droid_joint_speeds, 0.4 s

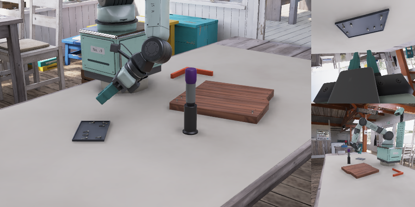R joints 21 57 -11 104 -44 53 -28, 271 -362 111, -61 -44 -66, 58 -81 -1, 21. Camera 1287 -1265 583, -62 70 -34, 75 66 -1

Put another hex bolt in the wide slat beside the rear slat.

[0.06, 0.49, -0.14, -0.43, -0.15, 0.01, 0.00, 0.78]
